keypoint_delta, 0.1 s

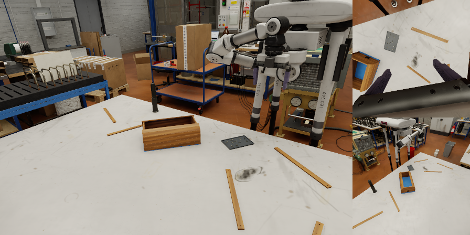R 373 286 894, 0 100 0, 76 0 -65, 110. Base. Camera 661, -2 42 90, 100 5 0

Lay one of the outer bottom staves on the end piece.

R499500501501500499501500499 B500515509
